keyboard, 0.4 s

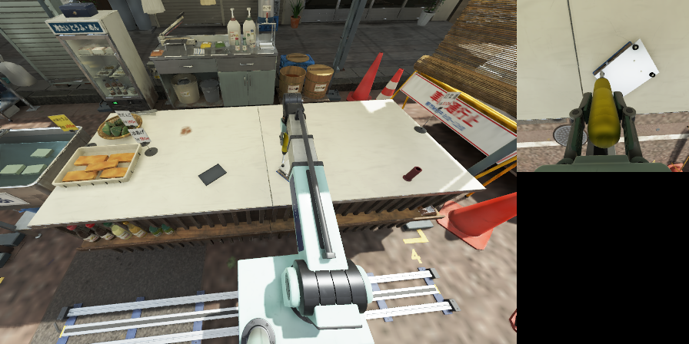R 146 620 677, 3 100 2, 100 -3 9, 35. Base. Head -5 52. Camera 852, 0 79 61, 100 0 0

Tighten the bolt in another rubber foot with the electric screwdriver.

> f2 s12 i1 l1 x35
